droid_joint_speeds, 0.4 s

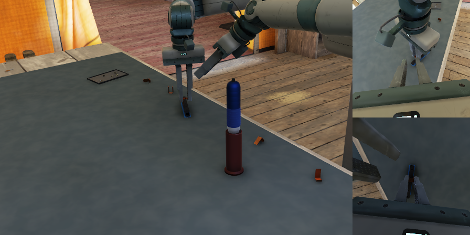R joints 81 40 -80 100 -97 95 -5, 621 -218 57, 1 0 -100, 90 -43 1, 16. L joints 97 20 -97 112 -116 47 45, 602 -140 159, 35 -61 -71, -87 -50 0, 26. Torso joints 581. Base. Camera 1250 876 573, -43 -80 -42, -86 50 -6

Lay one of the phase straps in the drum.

[-0.04, 0.00, -0.02, 0.00, -0.04, -0.04, 0.00, 0.89, 0.00, 0.00, 0.00, 0.00, 0.00, 0.00, 0.00, 0.79, 0.000, 0.000, 0.000, 0.000]
